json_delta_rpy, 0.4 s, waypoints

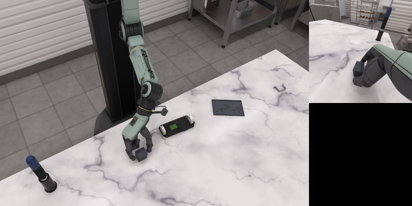R 526 -221 32, 46 -3 -89, -1 -100 3, 35, tips 20 19 149, 20 93 150, 8 52 90, -14 49 79. Camera 1016 -461 996, -55 34 -76, 53 85 0

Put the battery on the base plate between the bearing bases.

{"arm": {"position": {"x": -0.2, "y": 0.1, "z": 0.4}, "grip": 0.15, "thumb": {"thumb_x": 0.0, "thumb_y": 13.2, "thumb_z": 0.0}, "index": {"index_x": 1.1, "index_y": -12.4, "index_z": 0.0}, "middle": {"middle_x": 0.0, "middle_y": 0.0, "middle_z": 0.1}, "ring": {"ring_x": 0.0, "ring_y": 0.0, "ring_z": -0.8}}}
